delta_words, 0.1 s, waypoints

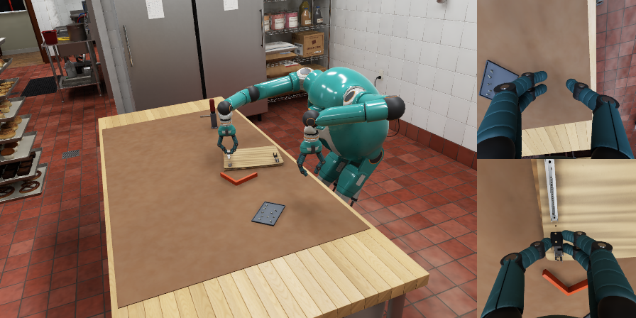R -114 835 1773, 0 100 -1, 100 0 4, 13, tips 0 -15 145, 12 15 147, -12 15 147. L 248 776 1391, 0 100 0, 100 0 7, 29, tips 0 24 145, 12 -22 146, -12 -23 146. Base. Camera 1669, -3 45 89, 100 7 0

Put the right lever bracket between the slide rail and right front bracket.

R down 30 tipaway 0 close 13t500510496i500491497m500491497 L right 0 tipaway 0 open 1t500500500i500499500m500500500 B500500500
